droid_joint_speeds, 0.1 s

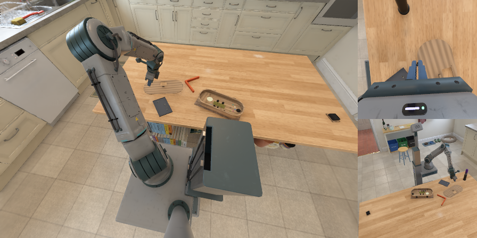R joints 48 39 -42 100 55 61 62, 242 -507 106, 35 1 -94, 3 -100 1, 5. Torso joints 431. Base. Head -80 58. Camera -65 82 667, 9 -52 -85, -99 -17 0

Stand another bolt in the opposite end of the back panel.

[-0.61, 0.72, -0.45, -0.94, -0.73, 0.23, 1.20, 1.00, -0.001, 0.000, 0.000, 0.00, 0.00, 0.00]
